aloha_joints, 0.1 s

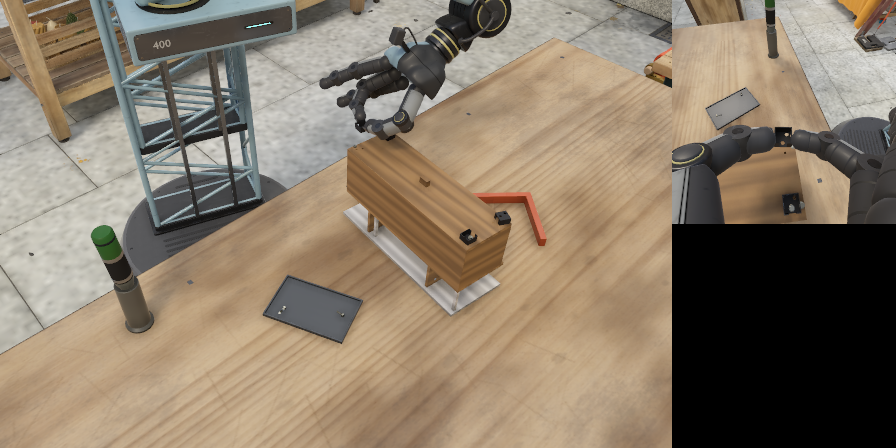R joints -23 43 26 107 -53 89 -103, 555 213 979, 9 -82 -56, -100 -7 -5, 15, tips 0 -21 158, 30 116 164, 0 18 160, -30 116 164. Torso joints 504. Base. Camera 1377 -184 1638, -65 28 -71, 39 92 0
[-0.410, 0.753, 0.451, 1.862, -0.929, 1.553, -1.800, 0.10, 0.000, -0.021, 0.158, 0.030, 0.116, 0.164, 0.000, 0.018, 0.160, -0.030, 0.116, 0.164, 0.504, 0.000, 0.000, 0.000]

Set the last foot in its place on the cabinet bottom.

[-0.417, 0.800, 0.451, 1.863, -0.962, 1.552, -1.864, 0.08, 0.000, -0.019, 0.157, 0.030, 0.116, 0.164, 0.000, 0.016, 0.159, -0.030, 0.116, 0.164, 0.504, 0.000, 0.000, 0.000]
